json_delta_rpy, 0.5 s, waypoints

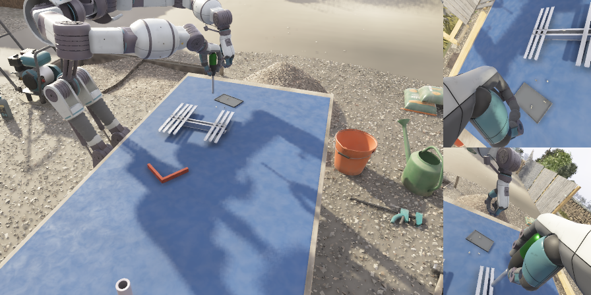R 744 -22 328, 9 19 -98, 32 93 20, 21, tips 21 36 153, 34 76 154, 9 77 154. L 689 327 208, -23 27 -94, -72 60 35, 0, tips 24 -50 133, 28 -65 135, 8 -54 82. Base. Camera 1231 -1426 968, -24 77 -59, 95 31 2

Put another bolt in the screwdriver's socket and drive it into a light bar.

{"right": {"position": {"x": -0.4, "y": 0.0, "z": 1.1}, "grip": 0.05, "thumb": {"thumb_x": 2.7, "thumb_y": 28.0, "thumb_z": -9.0}, "index": {"index_x": -2.9, "index_y": -16.2, "index_z": -5.8}, "middle": {"middle_x": -0.4, "middle_y": -10.9, "middle_z": -4.2}}, "left": {"position": {"x": -8.0, "y": 6.0, "z": -12.2}, "rotation": {"roll": -1.3, "pitch": -8.6, "yaw": 34.6}, "thumb": {"thumb_x": 0.8, "thumb_y": -3.8, "thumb_z": -1.9}, "index": {"index_x": 0.7, "index_y": 4.3, "index_z": -2.2}, "middle": {"middle_x": 0.0, "middle_y": -1.0, "middle_z": -3.0}}}
